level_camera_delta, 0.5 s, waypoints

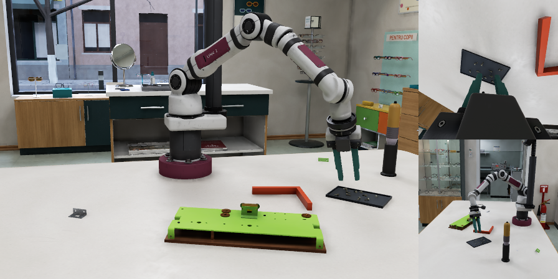R 366 317 1079, 26 93 27, -91 15 38, 29. Camera 385, 0 20 98, 100 -1 0

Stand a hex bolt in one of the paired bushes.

R505504522470432498500
